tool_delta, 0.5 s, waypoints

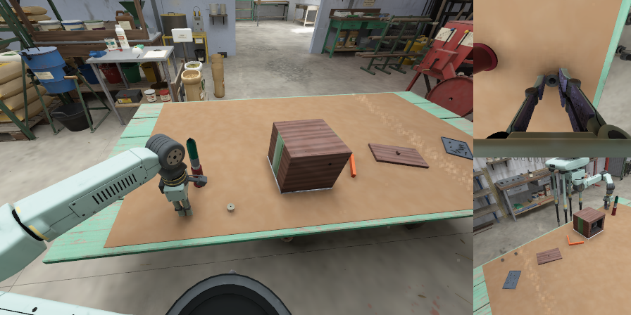R -170 526 324, 0 100 0, 11 0 -99, 24. Base. Head -6 43. Camera 554, 0 68 73, 100 0 0

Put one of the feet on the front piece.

R504500479500500500476
